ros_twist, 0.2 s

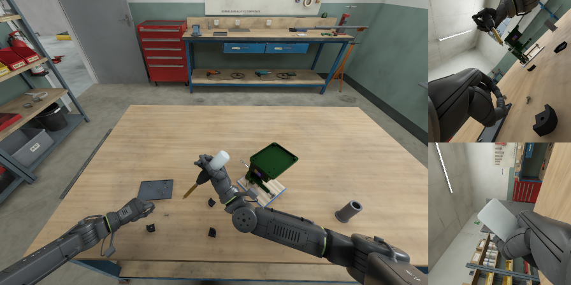R 454 40 299, 14 78 61, 98 -4 -17, 0, tips 15 44 98, 17 47 104, 4 37 100, -10 42 103, -24 61 92. L 416 238 51, 44 -45 -78, -45 64 -62, 0, tips 15 -34 90, 16 -45 91, 5 -37 54, -8 -36 48, -18 -35 44. Base. Camera 135 2 677, 72 0 -69, 0 -100 0

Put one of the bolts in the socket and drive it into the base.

right_twist: {linear: {x: 0.000, y: 0.000, z: 0.000}, angular: {x: 0.00, y: 0.00, z: 0.00}}
right_gripper: {position: 0.000}
right_thumb: {thumb_x: 0.000, thumb_y: 0.000, thumb_z: 0.000}
right_index: {index_x: 0.000, index_y: 0.000, index_z: 0.000}
right_middle: {middle_x: 0.000, middle_y: 0.000, middle_z: 0.000}
right_ring: {ring_x: 0.000, ring_y: 0.000, ring_z: 0.000}
right_little: {little_x: 0.000, little_y: 0.000, little_z: 0.000}
left_twist: {linear: {x: 0.000, y: -0.022, z: 0.011}, angular: {x: -0.24, y: 0.49, z: 0.17}}
left_gripper: {position: 0.000}
left_thumb: {thumb_x: 0.000, thumb_y: 0.000, thumb_z: 0.000}
left_index: {index_x: 0.000, index_y: 0.000, index_z: 0.000}
left_middle: {middle_x: 0.000, middle_y: 0.000, middle_z: 0.000}
left_ring: {ring_x: 0.000, ring_y: 0.000, ring_z: 0.000}
left_little: {little_x: 0.000, little_y: 0.000, little_z: 0.000}
cmd_vel: {linear: {x: 0.000, y: 0.000}, angular: {z: 0.00}}
